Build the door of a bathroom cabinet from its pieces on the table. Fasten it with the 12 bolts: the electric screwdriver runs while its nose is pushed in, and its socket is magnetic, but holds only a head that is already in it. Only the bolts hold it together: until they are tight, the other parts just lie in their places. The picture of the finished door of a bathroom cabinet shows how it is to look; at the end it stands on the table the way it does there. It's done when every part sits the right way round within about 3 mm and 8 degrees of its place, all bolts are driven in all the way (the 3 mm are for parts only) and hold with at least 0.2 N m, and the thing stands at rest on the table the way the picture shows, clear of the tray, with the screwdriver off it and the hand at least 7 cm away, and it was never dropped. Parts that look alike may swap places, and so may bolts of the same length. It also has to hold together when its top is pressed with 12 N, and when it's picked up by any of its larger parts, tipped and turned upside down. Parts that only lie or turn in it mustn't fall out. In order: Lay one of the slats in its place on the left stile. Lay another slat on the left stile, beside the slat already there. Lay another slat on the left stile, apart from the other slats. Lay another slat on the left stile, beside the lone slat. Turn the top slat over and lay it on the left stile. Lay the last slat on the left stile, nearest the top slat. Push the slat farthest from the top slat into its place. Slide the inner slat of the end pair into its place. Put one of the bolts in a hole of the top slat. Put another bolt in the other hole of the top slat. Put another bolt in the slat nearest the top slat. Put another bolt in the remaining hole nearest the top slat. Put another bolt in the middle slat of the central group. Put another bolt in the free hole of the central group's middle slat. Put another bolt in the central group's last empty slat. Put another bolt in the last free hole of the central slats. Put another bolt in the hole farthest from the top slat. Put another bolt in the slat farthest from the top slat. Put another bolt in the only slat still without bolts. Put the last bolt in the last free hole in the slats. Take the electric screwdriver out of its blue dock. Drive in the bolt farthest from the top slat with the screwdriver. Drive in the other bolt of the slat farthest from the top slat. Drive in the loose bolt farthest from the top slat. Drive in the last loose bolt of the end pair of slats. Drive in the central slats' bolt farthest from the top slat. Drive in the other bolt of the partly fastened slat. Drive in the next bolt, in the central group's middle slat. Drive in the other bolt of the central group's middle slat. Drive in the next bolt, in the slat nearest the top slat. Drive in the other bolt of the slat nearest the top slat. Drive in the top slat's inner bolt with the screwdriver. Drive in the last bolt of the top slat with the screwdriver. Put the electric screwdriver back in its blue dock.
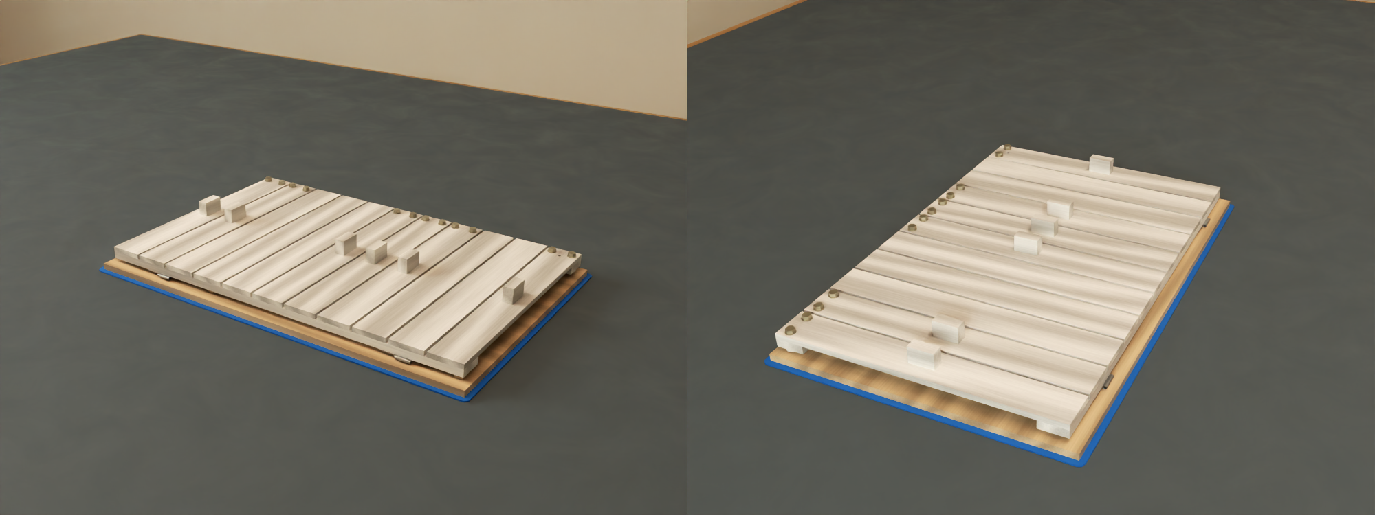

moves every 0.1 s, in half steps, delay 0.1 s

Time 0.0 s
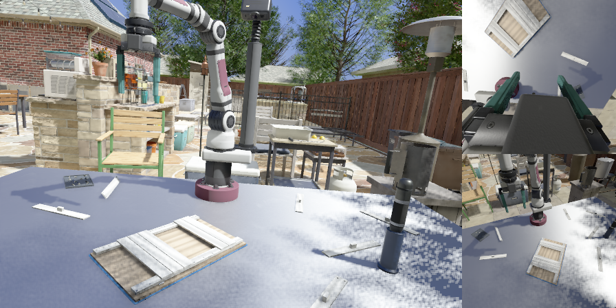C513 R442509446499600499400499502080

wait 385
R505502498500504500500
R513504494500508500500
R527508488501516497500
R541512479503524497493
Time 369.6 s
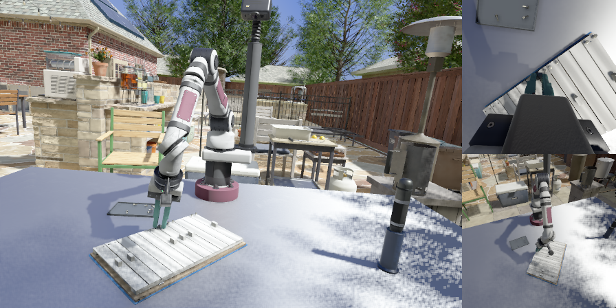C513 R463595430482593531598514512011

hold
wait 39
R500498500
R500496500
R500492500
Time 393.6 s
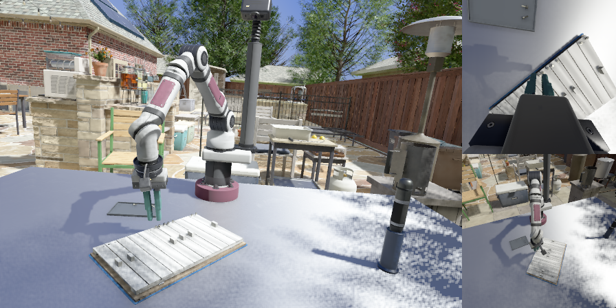C513 R459589430505596526599492509011

R493492514487472477500
R492494517487472477500
R493496519487470477500
R495496518487470477500
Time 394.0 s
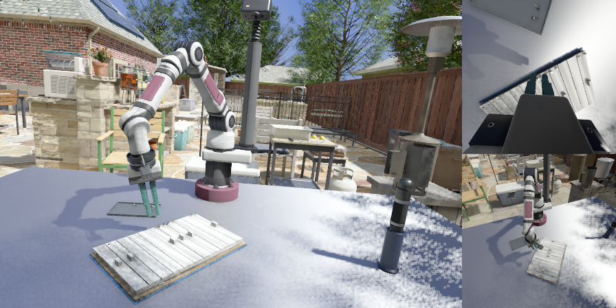C513 R458588433516597519593478530011

R494496516487470477500
R494496516487470477500
R495496518487470477500
R495496518487472477500
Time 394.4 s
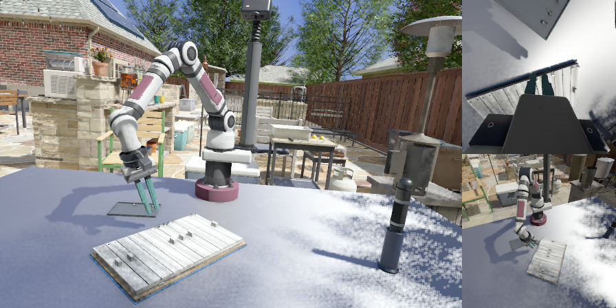C513 R456587437528595515580468551011

R493498519487472477500
R493500519487470477500
R493500519487470477500
R493500519487470477500
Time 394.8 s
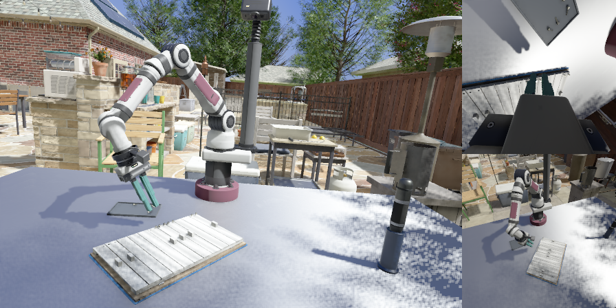C513 R455586440540590514562462569011

R493500519487470477500
R496500520487470477500
R494502520487472477500
R493502519487472477500
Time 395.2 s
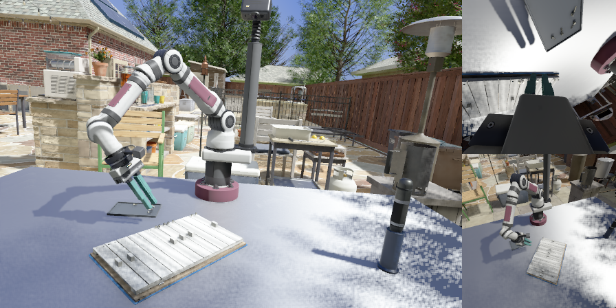C513 R454586444552584516539460583011

R491504519487470477500
R492504521487470477500
R492506521487470477500
R494506520487470477500
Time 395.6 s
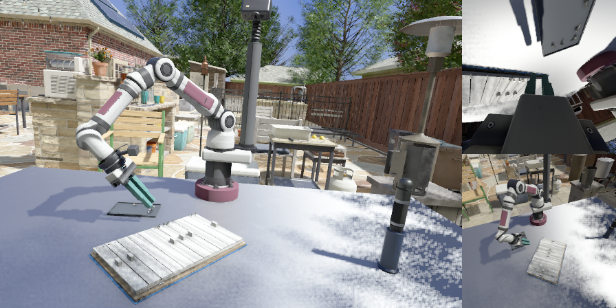C513 R452587448562576520514464592011

R492506521486470478500
R493508523486472478500
R493508523487472477500
R492508521487470477500
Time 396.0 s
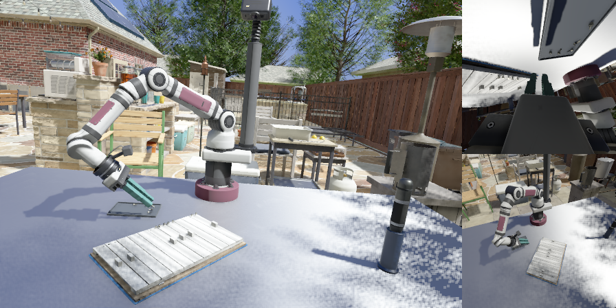C513 R450588453568568527489473596011

R490510522487470477500
R490512522487470477500
R492514521487472477500
R491514519488472479500
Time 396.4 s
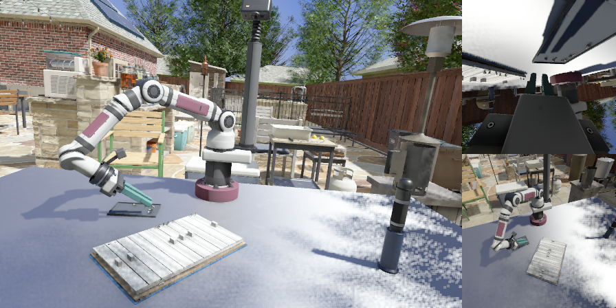C513 R449590457573559536466485593011

R492516517490476483500
R495516513492482486500
R498516510494490492500
R498512505498494495500
